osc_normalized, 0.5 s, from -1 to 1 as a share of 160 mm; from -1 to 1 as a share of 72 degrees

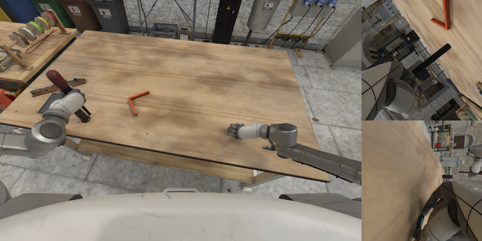R 494 -276 8, 73 22 -64, -29 96 0, 16, tips 16 28 122, 17 73 123, 7 47 80, -11 43 71. L 520 453 254, 70 71 -9, -70 71 12, 0, tips 24 -69 112, 22 -45 68, 6 -43 69, -11 -41 63. Base. Head 0 58. Camera 123 0 679, 53 0 -85, 0 -100 0

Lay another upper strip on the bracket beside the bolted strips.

[0.000, 0.000, 0.000, 0.000, 0.000, 0.000, 0.81, 0.006, 0.035, -0.001, 0.007, -0.024, 0.000, 0.000, 0.000, 0.000, 0.000, 0.000, 0.000, 0.000, 0.000, 0.000, 0.000, 0.000, 0.000, 1.00, 0.000, 0.000, 0.000, 0.000, 0.000, 0.000, 0.000, 0.000, 0.000, 0.000, 0.000, 0.000, 0.000, 0.000, 0.000, 0.000, 0.000]
